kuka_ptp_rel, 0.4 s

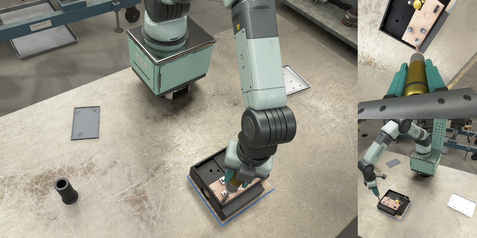R joints 8 44 -12 83 10 54 29, 542 -175 230, 0 0 -100, 78 63 0, 33. Camera 662 -489 829, -46 40 -80, 57 82 8

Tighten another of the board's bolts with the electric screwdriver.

PTP_REL {A1 0.11, A2 0.04, A3 0.02, A4 0.06, A5 0.01, A6 -0.10, A7 -0.11}
GRIP(23.5)
